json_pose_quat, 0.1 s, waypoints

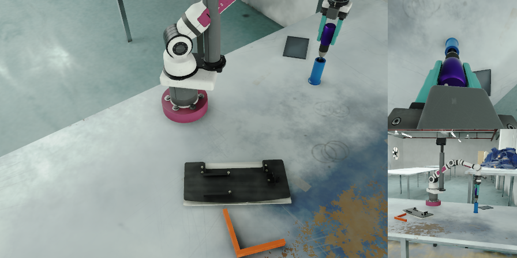R -215 469 191, -1 0 -100, -36 -93 0, 37. Camera 812 264 857, -63 -18 -76, -21 98 -6
{"arm": {"position": [-0.215, 0.469, 0.191], "rotation": [0.002, 0.983, -0.183, -0.002], "gripper": 0.037}}

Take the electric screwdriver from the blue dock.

{"arm": {"position": [-0.217, 0.469, 0.248], "rotation": [0.002, 0.983, -0.183, 0.000], "gripper": 0.000}}
